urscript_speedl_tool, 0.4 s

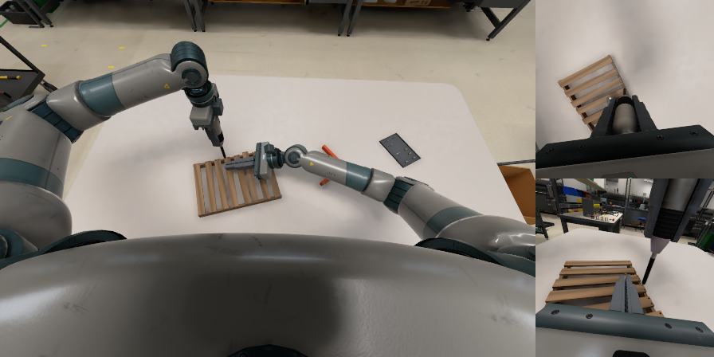R -146 649 350, -93 36 5, 5 0 100, 2. L -171 542 402, 0 100 0, 6 0 100, 36. Base. Camera 711, 0 91 42, 100 0 0

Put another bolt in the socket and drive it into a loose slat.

speedl(in_tool([0.000, 0.000, 0.000, 0.00, 0.00, 0.00]), a=5) # right
rq_move(246) # right
speedl(in_tool([0.004, -0.001, 0.002, 0.00, 0.00, 0.00]), a=5) # left
rq_move(254) # left
set_base([0.000, 0.000, 0.000])
